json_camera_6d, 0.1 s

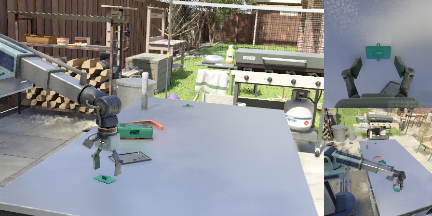R -190 216 1343, -4 97 23, -85 -16 51, 83. Base. Camera 555, 5 -97 -23
{"arm": {"position": [-0.190, 0.216, 1.343], "rotation": [-0.529, 0.168, -0.832, -0.847, -0.156, 0.508], "gripper": 0.083}, "base": [0.000, 0.000, 0.000]}

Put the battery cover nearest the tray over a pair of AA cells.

{"arm": {"position": [-0.190, 0.203, 1.340], "rotation": [-0.594, 0.155, -0.789, -0.803, -0.169, 0.571], "gripper": 0.083}, "base": [0.000, 0.000, 0.000]}
